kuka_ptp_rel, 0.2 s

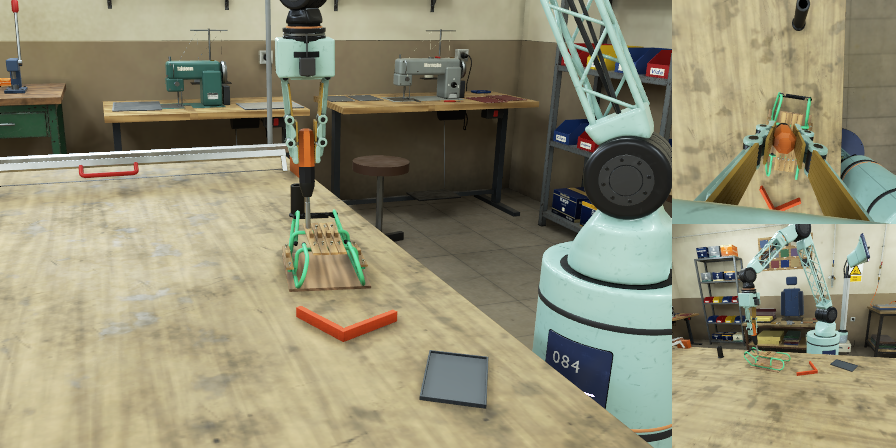R joints 70 22 110 -2 48 55, 248 -620 246, -3 -1 -100, -83 56 2, 33. Torso joints 9. Base. Camera 1208 528 547, -64 -70 -30, -74 67 1

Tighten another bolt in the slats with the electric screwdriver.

PTP_REL {A1 2.14, A2 1.31, A3 -2.21, A4 4.03, A5 2.74, A6 -5.15}
GRIP(0.3)
